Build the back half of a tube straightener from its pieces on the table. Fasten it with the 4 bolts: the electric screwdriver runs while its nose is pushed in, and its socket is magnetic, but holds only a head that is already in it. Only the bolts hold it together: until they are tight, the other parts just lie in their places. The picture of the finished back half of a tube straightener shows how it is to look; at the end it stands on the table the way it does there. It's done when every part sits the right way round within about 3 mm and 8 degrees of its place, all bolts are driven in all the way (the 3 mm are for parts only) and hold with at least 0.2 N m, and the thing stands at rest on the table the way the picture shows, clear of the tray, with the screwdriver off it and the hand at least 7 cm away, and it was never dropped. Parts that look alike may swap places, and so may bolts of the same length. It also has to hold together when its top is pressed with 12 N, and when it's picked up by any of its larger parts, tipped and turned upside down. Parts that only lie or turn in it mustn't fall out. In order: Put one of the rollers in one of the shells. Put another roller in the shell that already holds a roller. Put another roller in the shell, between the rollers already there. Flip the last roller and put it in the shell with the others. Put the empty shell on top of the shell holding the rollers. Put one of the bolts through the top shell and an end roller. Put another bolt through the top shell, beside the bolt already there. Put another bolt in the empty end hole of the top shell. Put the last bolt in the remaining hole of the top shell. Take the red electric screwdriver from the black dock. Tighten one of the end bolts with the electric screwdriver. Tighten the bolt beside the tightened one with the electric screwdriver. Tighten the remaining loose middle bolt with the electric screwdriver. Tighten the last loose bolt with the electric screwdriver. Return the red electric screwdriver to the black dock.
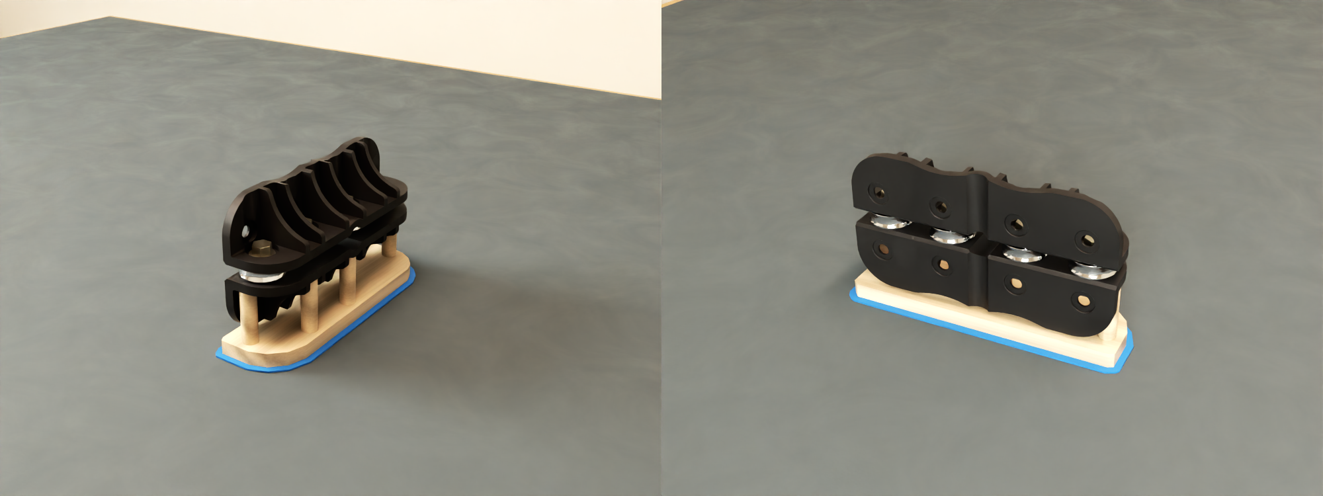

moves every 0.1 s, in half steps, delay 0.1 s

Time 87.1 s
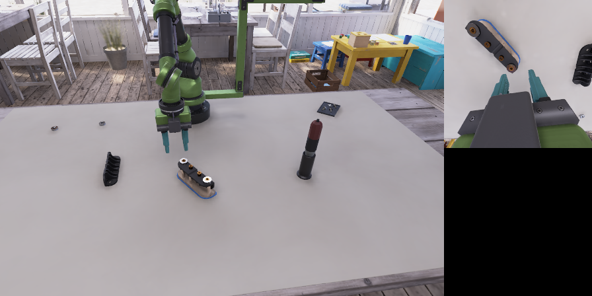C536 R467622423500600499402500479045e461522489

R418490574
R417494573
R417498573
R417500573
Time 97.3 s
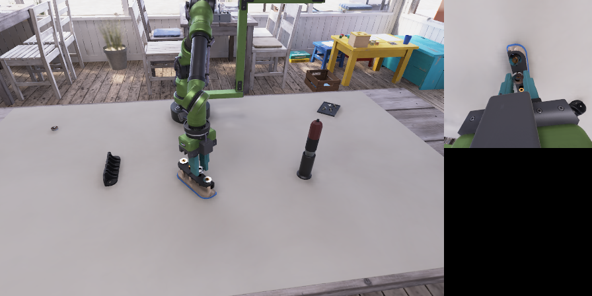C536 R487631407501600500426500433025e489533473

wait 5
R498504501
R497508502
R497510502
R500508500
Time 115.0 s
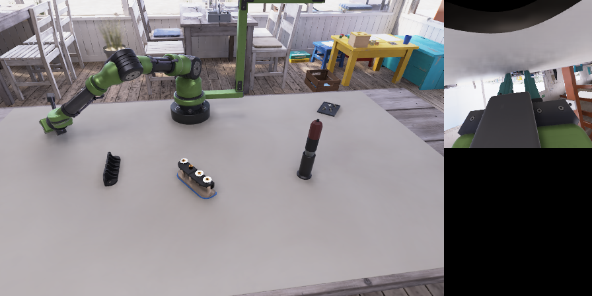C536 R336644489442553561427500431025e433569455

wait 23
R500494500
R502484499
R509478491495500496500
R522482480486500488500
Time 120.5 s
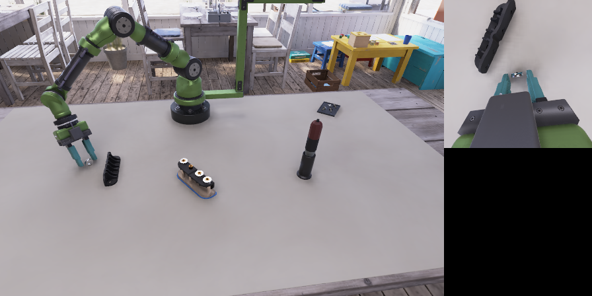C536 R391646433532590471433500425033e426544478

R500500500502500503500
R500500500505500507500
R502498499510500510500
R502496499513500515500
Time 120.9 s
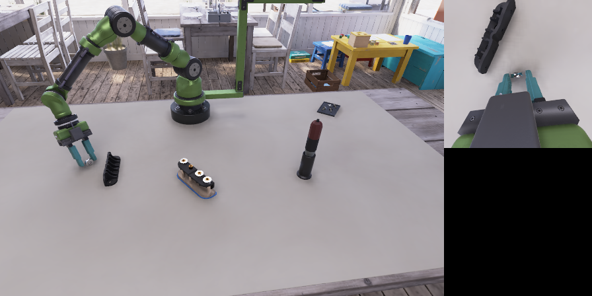C536 R391646433529592474433500425033e428543477

R500496497518500522500
R502496499524500527500
R503496498529500531500
R502496499530500533500
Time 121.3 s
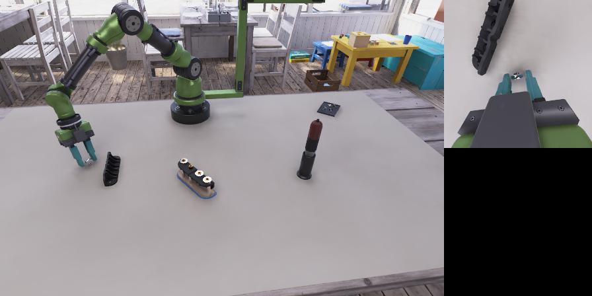C536 R392645433515598485433499425033e435541473

R502498499531500534500
R502500499531500534500
R503502498531500534500
R502502499531500534500e573536447
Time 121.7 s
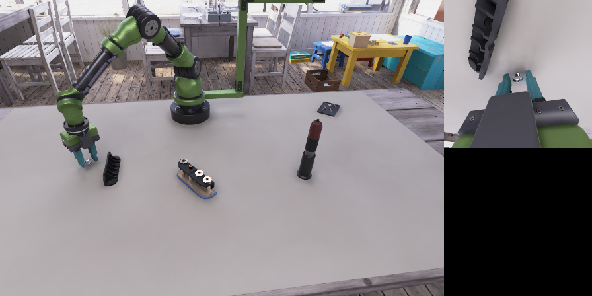C536 R392644432491599508433500425033e449542464

R502502499528500534500
R500500497527500532500
R502500499525500529500
R502500499522500524500
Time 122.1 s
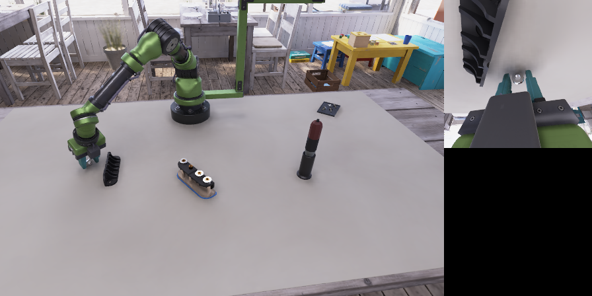C536 R393645432467590528433499425033e464550455

R500500500517500517500
R500500497512500514500
R502500499507500507500
R500500500502500503500
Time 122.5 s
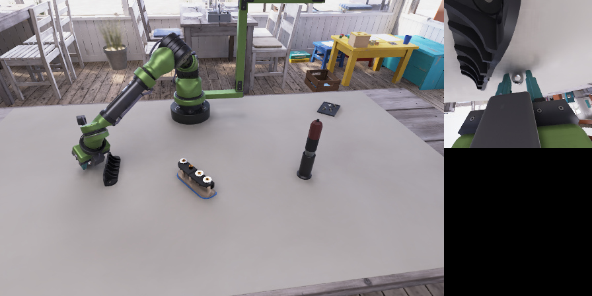C536 R393645432455580539434500425033e471557450

R498500501
hold
hold
hold
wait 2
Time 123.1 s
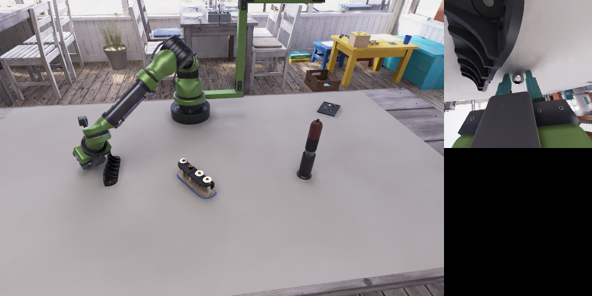C536 R393645432454579540434499425033e472558449

hold
R498500501502500499487
hold
R498500501500500500500
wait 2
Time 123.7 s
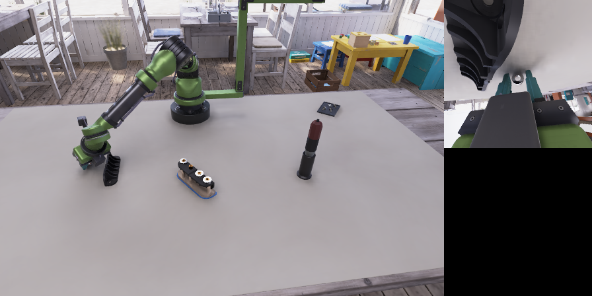C536 R393645432454579541434500425030e471558449

hold
hold
R500500500500500500495
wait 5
R502498499498500497500
R502496499494500495500
R502496499490500490500
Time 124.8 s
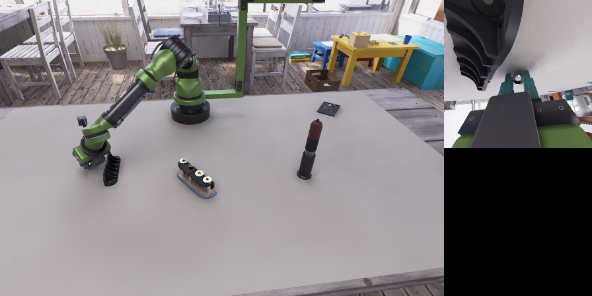C536 R393645432455580540434500425025e471558450

R502498499486500483500
R502500499482500478500
R500500500477500474500
R498502501475500471500
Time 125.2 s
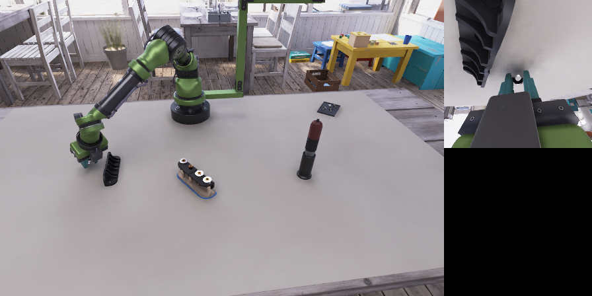C536 R393644432464588532434500425025e466551453

R500502503472500471500
R498500501473500472500
R498500501476500473500
R498500501480500478500
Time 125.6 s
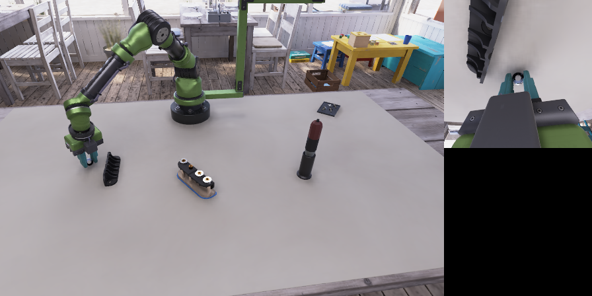C536 R393644432484598514434499425025e454543462

R498498501482500481500
R500498500488500486500
R500498500493500490500
R498504501497500495500
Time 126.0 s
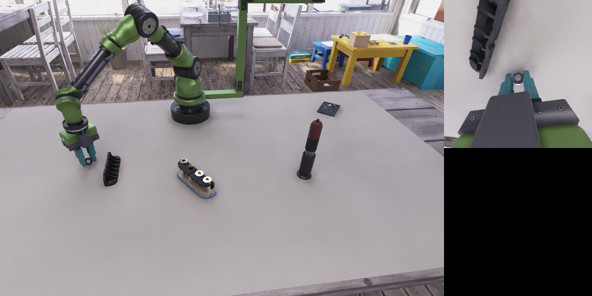C536 R392644432498600501434499425025e445541467

R497510502
R495512503
R495508503
R495510503
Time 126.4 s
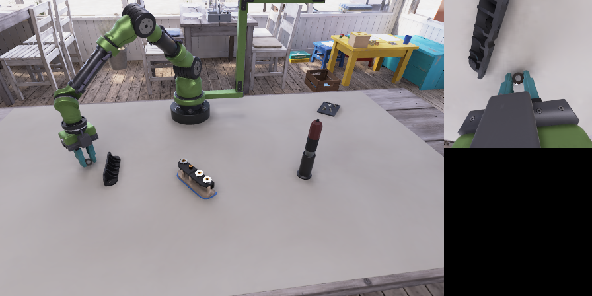C536 R392645432500600499434500425025e443541468

R496512505
R498512504
R500512503500500500515
R498508501500500500504
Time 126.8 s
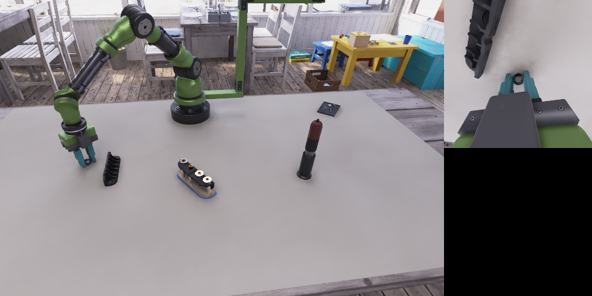C536 R391647433500600499434499425025e443542468

hold
hold
R501504502
hold
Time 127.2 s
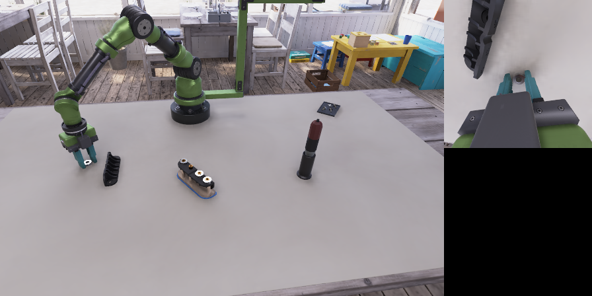C536 R391647433500600499434500425030e442542468

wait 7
R500504500500500500471
hold
hold
hold
hold
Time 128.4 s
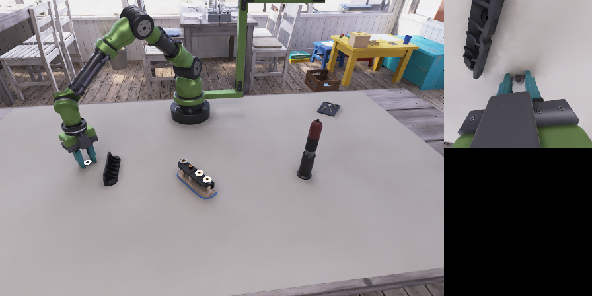C536 R391647434500600500434500425025e442542468

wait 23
R502500499
R504490499
R512478496
R527464493500502500500e529478507
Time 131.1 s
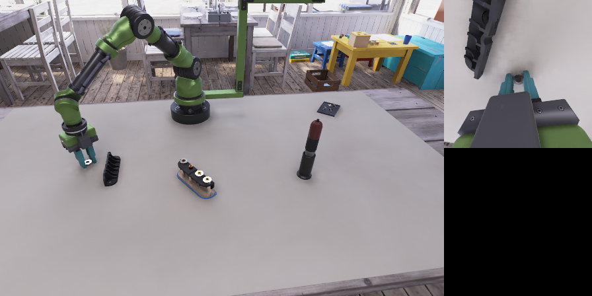C536 R391647433500600500434500425025e443542468

R544454489
R563448485500502500500
R577448485
R589452481502504499500
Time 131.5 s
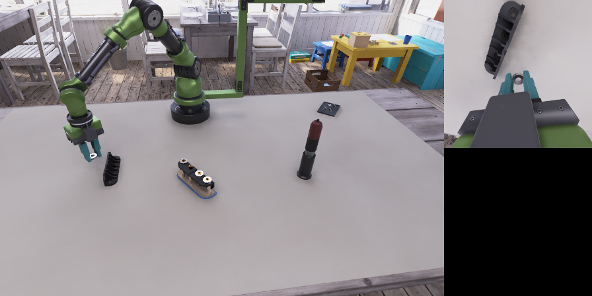C536 R400637431500600499433499426025e451535471

R597458479
R601470481500504500500
R604482481500504500500
R607490479
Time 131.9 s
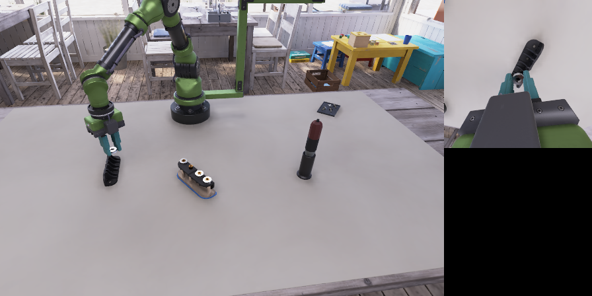C536 R420629427500600499431499428025e463528477

R608494476500504497500e548492510
R608498476
R608502476500504500500
R607502479500504500500
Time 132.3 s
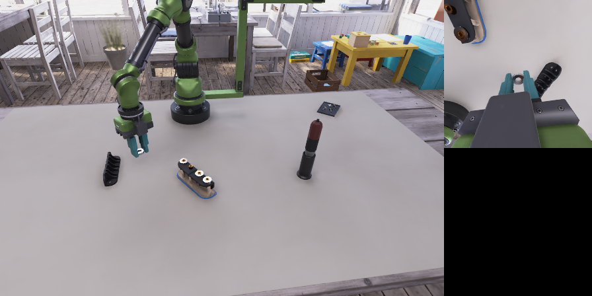C536 R443627423500600500429500430025e473526480

R606500480
R601498481500502500500
R596500480500504500500
R581504483
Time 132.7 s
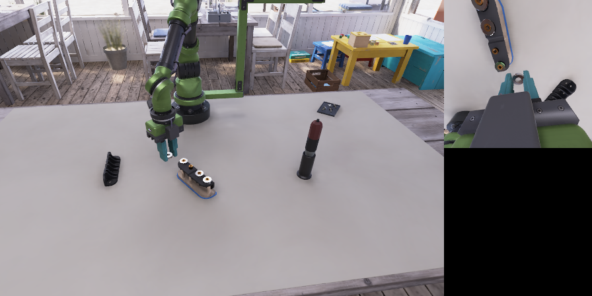C536 R466627418500600500427500431025e481526481

R563510485499502498500
R538516491
R517518496
R506512498
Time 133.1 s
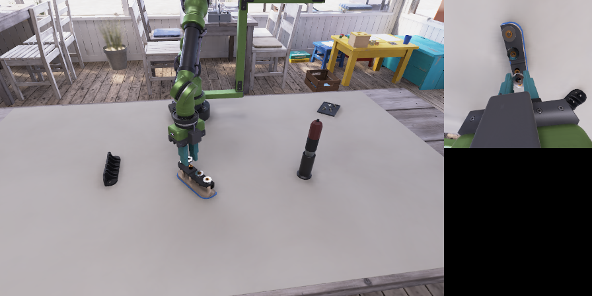C536 R480629415500600499426500433025e486528479

hold
R500500500
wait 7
R500502500
R499506498
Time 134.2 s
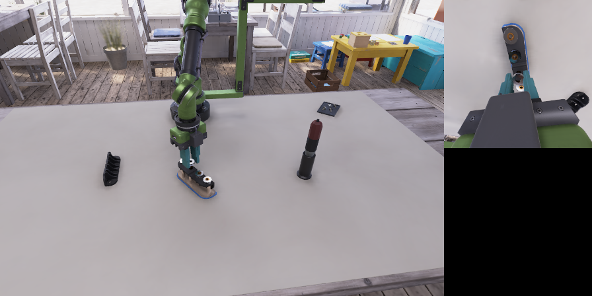C536 R480631415500600499426500433025e486529479

R499510498
R500510497
R500510500
R500506500
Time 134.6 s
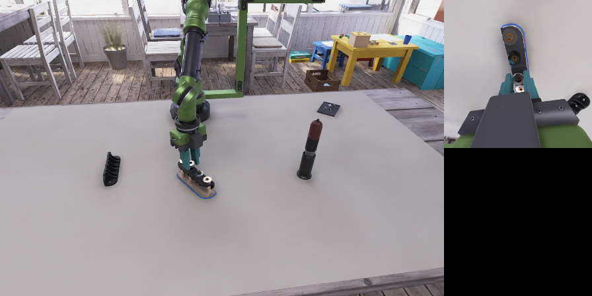C536 R480632415500600499426500433025e486529478

R500504500
R500506500
R500506500
R500508500
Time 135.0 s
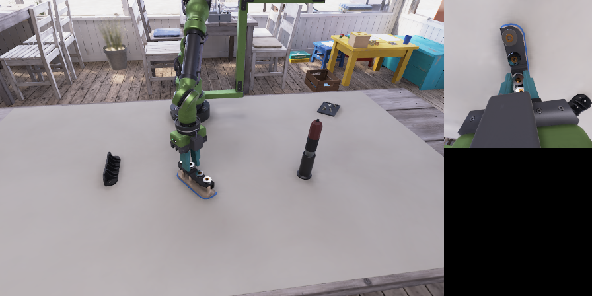C536 R480634415500600499426500433025e487530477

R500508500
R500508500
R500508500
hold
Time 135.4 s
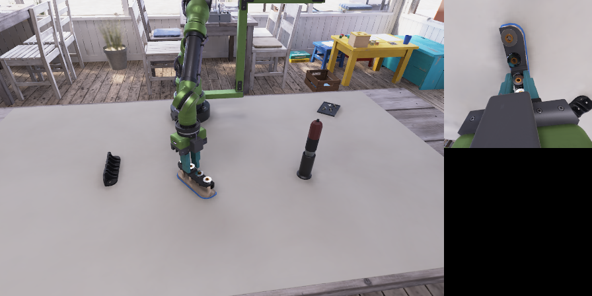C536 R480635415500600499426500433025e487530476

R500500500
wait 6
R500500500500500500515
R500500500500500500510
hold
hold
